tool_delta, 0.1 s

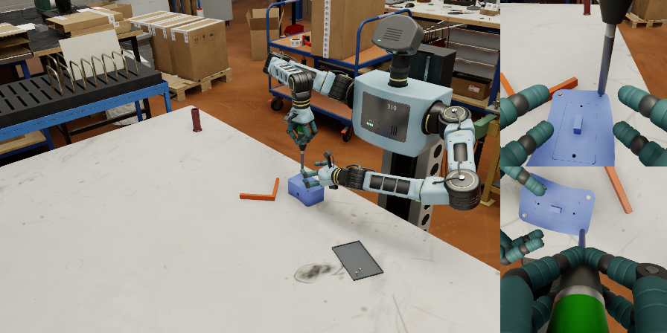R 143 727 1399, 2 100 0, -75 1 66, 0, tips 20 -5 125, 19 6 126, -19 10 128, -19 -15 130. L 164 823 1333, -60 29 74, 78 0 63, 54, tips 19 35 118, 19 -35 118, -19 -35 118, -19 35 118. Base. Camera 929, -3 51 86, 100 6 0

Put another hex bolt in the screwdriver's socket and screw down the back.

R502500500500500500500t498514491i500473480m500467476r500538474 L500500500500500500501t500500500i500500500m500500500r500500500 B500500500
